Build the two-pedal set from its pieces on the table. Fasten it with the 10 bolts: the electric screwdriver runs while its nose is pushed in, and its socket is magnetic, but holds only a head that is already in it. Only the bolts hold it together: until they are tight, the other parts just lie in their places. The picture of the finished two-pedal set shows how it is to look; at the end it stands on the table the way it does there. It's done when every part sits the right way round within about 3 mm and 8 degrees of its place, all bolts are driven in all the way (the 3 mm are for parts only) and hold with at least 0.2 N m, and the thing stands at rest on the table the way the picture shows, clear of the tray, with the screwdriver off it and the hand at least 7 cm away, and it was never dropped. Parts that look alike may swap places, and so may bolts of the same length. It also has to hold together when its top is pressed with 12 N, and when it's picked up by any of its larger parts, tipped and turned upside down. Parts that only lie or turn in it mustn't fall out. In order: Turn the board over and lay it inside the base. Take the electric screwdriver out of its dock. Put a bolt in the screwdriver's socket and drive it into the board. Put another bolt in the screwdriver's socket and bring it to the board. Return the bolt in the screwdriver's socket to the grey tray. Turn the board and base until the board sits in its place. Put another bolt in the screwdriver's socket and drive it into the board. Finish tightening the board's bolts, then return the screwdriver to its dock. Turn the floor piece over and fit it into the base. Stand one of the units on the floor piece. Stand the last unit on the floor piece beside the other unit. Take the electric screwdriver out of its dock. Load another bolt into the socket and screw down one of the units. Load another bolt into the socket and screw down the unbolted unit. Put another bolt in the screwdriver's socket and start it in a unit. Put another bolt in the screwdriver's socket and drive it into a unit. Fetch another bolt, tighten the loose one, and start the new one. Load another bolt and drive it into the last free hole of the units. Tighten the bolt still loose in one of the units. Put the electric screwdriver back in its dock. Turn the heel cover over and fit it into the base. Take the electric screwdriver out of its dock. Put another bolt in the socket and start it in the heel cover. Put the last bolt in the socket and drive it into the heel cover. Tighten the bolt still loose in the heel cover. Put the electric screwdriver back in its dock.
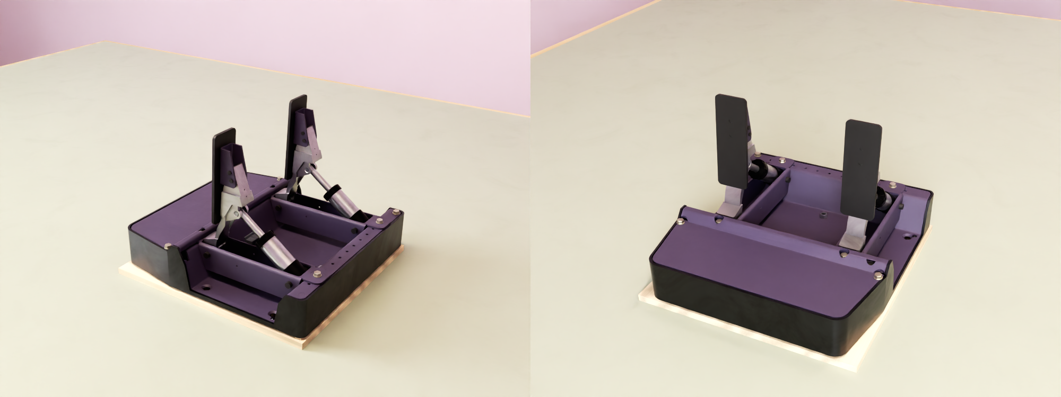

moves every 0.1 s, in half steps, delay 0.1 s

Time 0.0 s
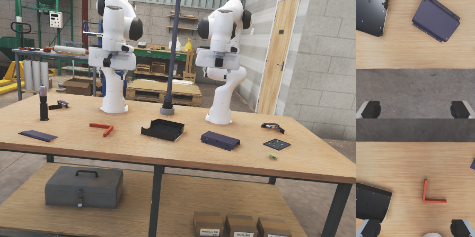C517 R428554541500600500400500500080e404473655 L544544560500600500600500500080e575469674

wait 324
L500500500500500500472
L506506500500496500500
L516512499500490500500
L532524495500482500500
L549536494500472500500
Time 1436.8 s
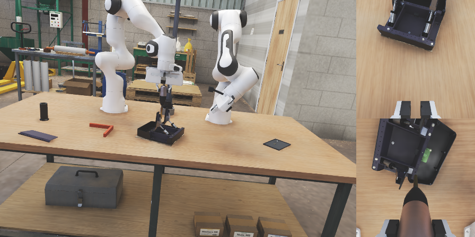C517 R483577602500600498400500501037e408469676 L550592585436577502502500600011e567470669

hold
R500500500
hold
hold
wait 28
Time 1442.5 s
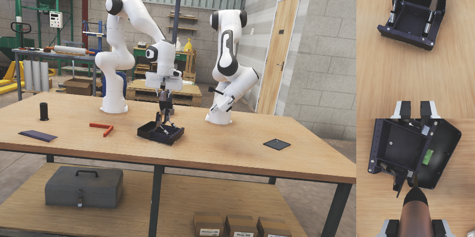C517 R483583601500600498400500501037e411470673 L550592585436577502502500600011e567470669

hold
R500498500
hold
hold
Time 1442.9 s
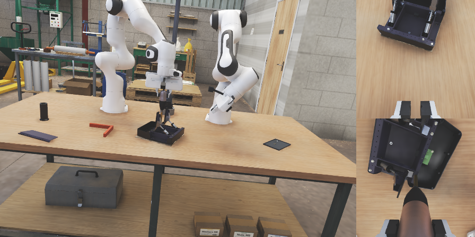C517 R483583601500600498400500501037e411470672 L550592585436577502502500600011e567470669

hold
hold
hold
hold
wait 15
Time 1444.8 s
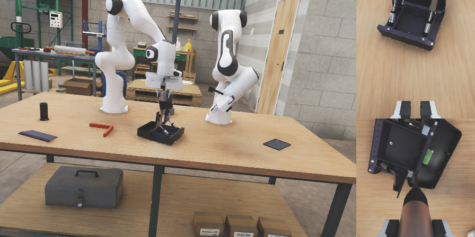C517 R483583601500600498400500501037e411470672 L550592585436577502502500600011e567470669

hold
hold
hold
hold
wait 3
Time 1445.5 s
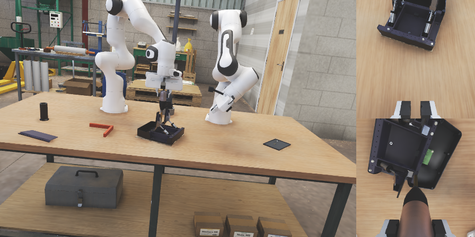C517 R483583601500600498400500501037e411470672 L550592585436577502502500600011e567470669

hold
hold
hold
hold
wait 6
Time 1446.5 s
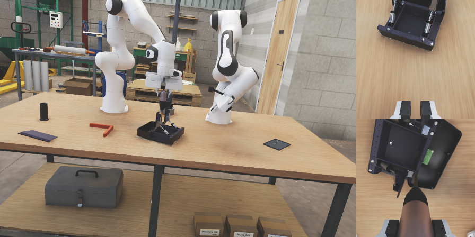C517 R483583601500600498400500501037e411470672 L550592585436577502502500600011e567470669

hold
hold
hold
R500500500
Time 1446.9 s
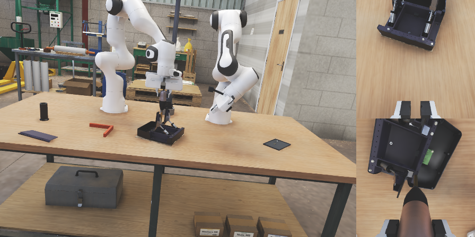C517 R483583601500600498400500501037e411470672 L550592585436577502502500600011e567470669

hold
R498500501
R498500501
hold
R500500500
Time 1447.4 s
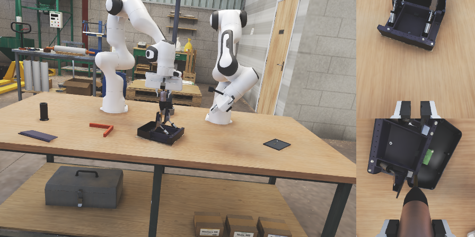C517 R483583601500600498400500501037e411470672 L550592585436577502502500600011e567470669

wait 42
R500500500
R500502500
R500504500
R500506500
hold
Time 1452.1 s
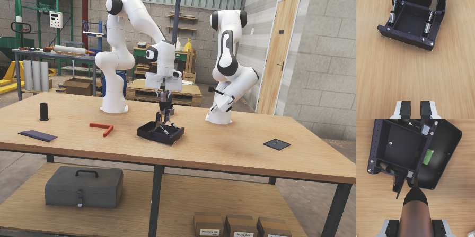C517 R483583601500600498400500501037e411470672 L550592585436577502502500600011e567470669

R498506501
R498508501
hold
R500508500
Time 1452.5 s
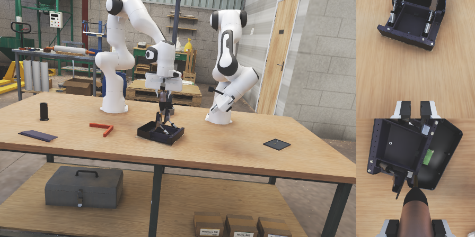C517 R483584601500600498400500501037e411470672 L550592585436577502502500600011e567470669

hold
hold
hold
R498508501
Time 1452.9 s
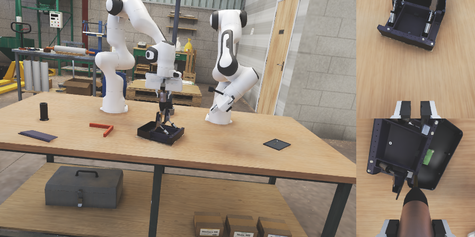C517 R483584601500600499400500501037e411470672 L550592585436577502502500600011e567470669

hold
hold
hold
hold
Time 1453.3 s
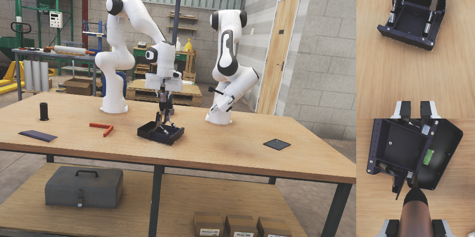C517 R483584601500600499400500501037e411470672 L550592585436577502502500600011e567470669

hold
hold
hold
hold
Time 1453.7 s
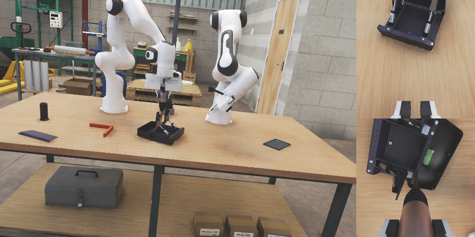C517 R483584601500600499400500501037e411470672 L550592585436577502502500600011e567470669

hold
hold
hold
hold
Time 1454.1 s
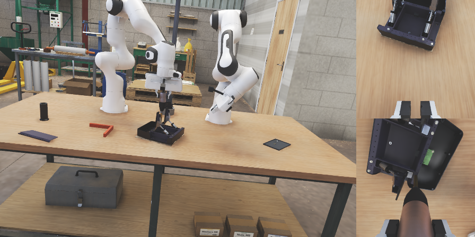C517 R483584601500600498400500501037e411470672 L550592585436577502502500600011e567470669

hold
hold
hold
hold
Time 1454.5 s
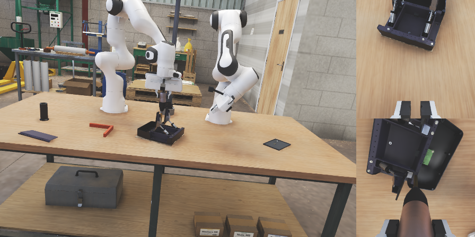C517 R483584601500600498400500501037e411470672 L550592585436577502502500600011e567470669

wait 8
R500508500
R500510500
hold
hold
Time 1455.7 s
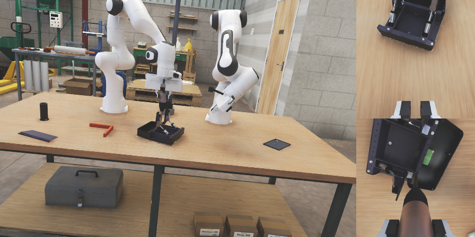C517 R483585601500600499400500501037e411470671 L550592585436577502502500600011e567470669

hold
hold
hold
hold
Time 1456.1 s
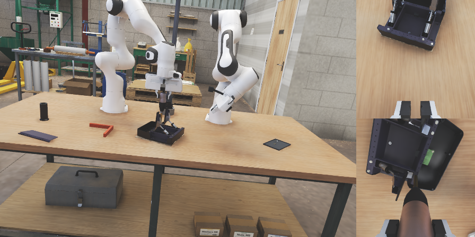C517 R483585601500600499400500501037e411470671 L550592585436577502502500600011e567470669

R499508503
hold
hold
hold
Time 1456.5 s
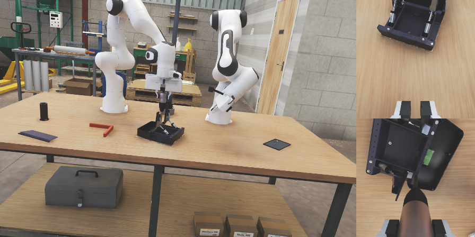C517 R483585601500600498400500501037e411470671 L550592585436577502502500600011e567470669

hold
hold
hold
hold
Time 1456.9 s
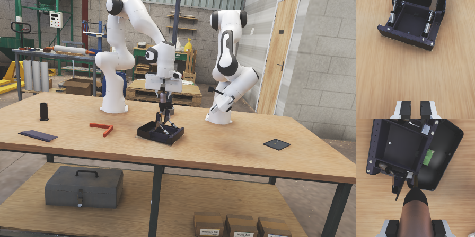C517 R483585601500600498400500501037e411470671 L550592585436577502502500600011e567470669

hold
hold
hold
R500506500
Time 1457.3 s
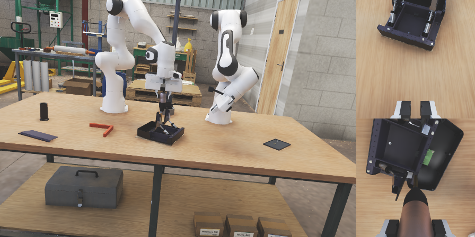C517 R483585601500600498400500501037e411470671 L550592585436577502502500600011e567470669

R500504500
R500502500
R498500501
R498498501
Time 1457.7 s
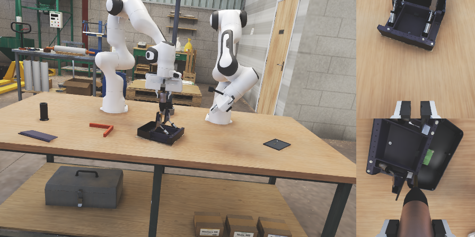C517 R483584601499600498400499501037e411470671 L550592585436577502502500600011e567470669

R500498500
hold
R500496500
hold
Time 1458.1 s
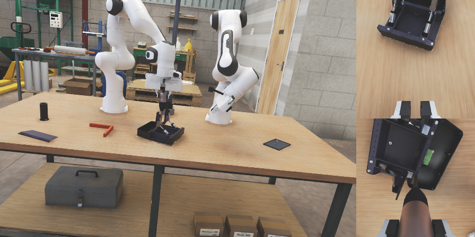C517 R483584601500600498400500501037e411470672 L550592585436577502502500600011e567470669

hold
R502496499
hold
hold
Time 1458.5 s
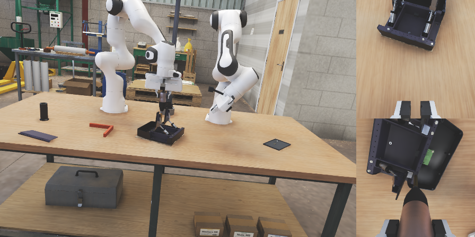C517 R483584601500600498400500501037e411470672 L550592585436577502502500600011e567470669

hold
hold
hold
hold
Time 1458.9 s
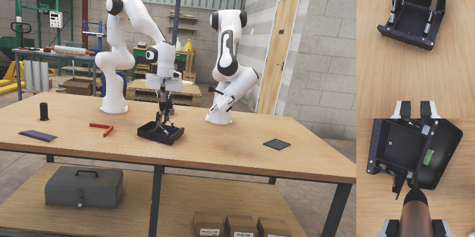C517 R483584601499600498400500501037e411470672 L550592585436577502502500600011e567470669

hold
hold
hold
hold
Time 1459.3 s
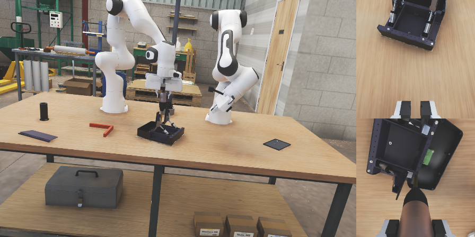C517 R483584601499600498400499501037e411470672 L550592585436577502502500600011e567470669

hold
hold
hold
hold
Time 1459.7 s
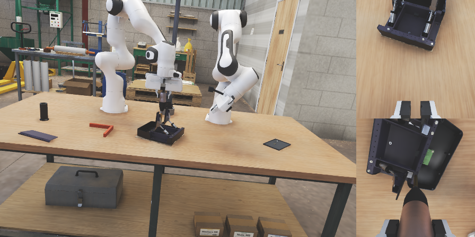C517 R483584601499600498400499501037e411470672 L550592585436577502502500600011e567470669

hold
hold
hold
hold
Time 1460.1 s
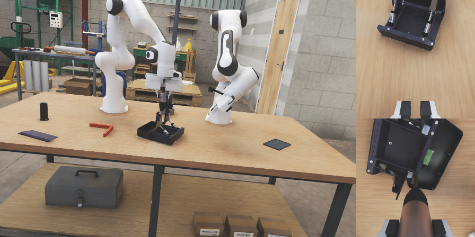C517 R483584601499600498400499501037e411470672 L550592585436577502502500600011e567470669

hold
hold
hold
hold
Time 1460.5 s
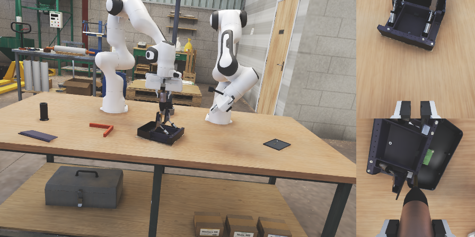C517 R483584601499600498400499501037e411470672 L550592585436577502502500600011e567470669

hold
hold
hold
hold
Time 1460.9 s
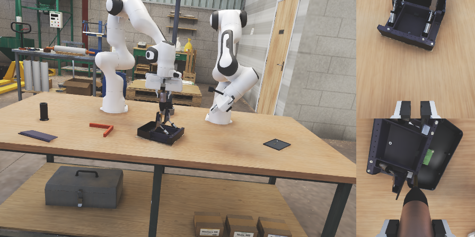C517 R483584601499600498400499501037e411470672 L550592585436577502502500600011e567470669

hold
hold
hold
hold
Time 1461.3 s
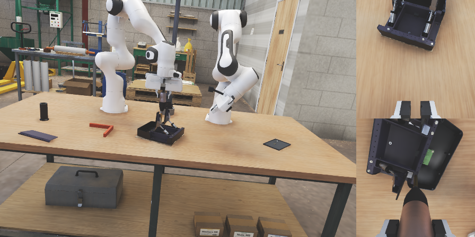C517 R483584601499600498400499501037e411470672 L550592585436577502502500600011e567470669

R500492500
R500488500
R500480500
R498470501
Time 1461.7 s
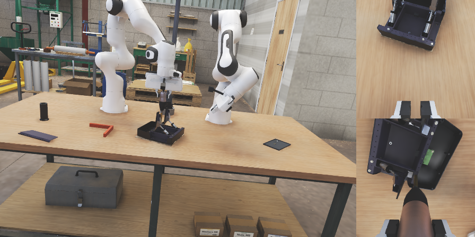C517 R483583601500600498400500501037e411470672 L550592585436577502502500600011e567470669

R498454501
R500434500
R502418499
R504408499
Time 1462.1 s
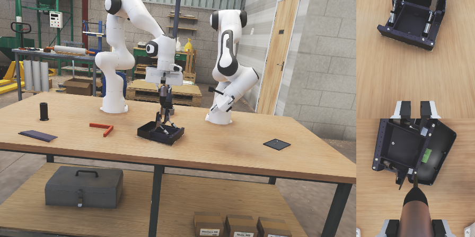C517 R483574601500600498400500501037e407469677 L550592585436577502502500600011e567470669

R507406495
R513414494
R522432490
R535460486
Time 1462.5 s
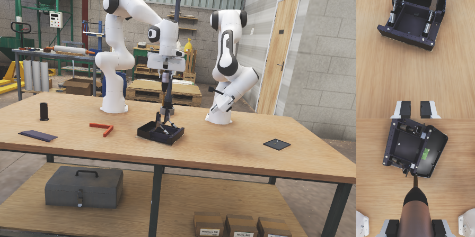C517 R485555601500600498400500501037e403469683 L550592585436577502502500600011e567470669

R548490481
R556522478
R558544478
R556558478
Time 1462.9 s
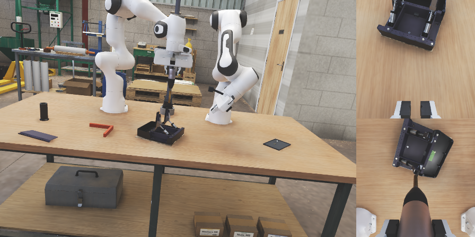C517 R494552597499600498400499501037e409469676 L550592585436577502502500600011e567470669

R555564481
R549568483
R542568486
R532562489
